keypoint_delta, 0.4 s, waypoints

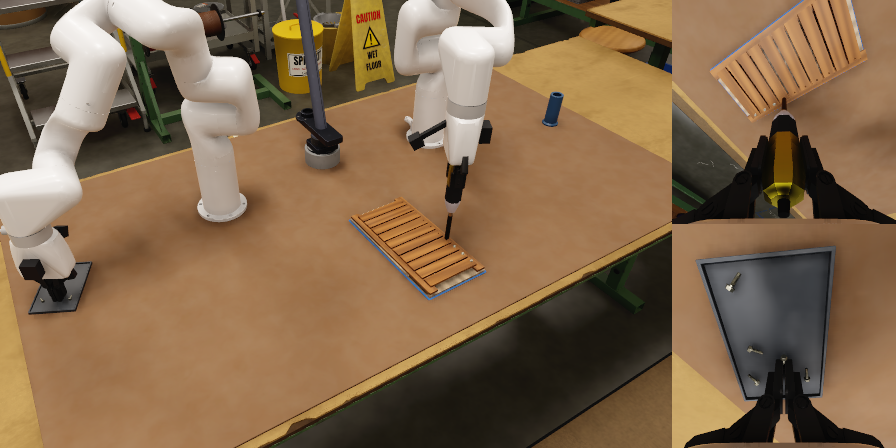R -599 872 848, 0 100 0, 100 0 1, 2. L 252 691 1008, 1 100 1, -2 -1 100, 33. Camera 900, 0 64 77, 100 1 0

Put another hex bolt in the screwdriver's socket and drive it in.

R500501500505500500496500500 L499506500500501466499501533
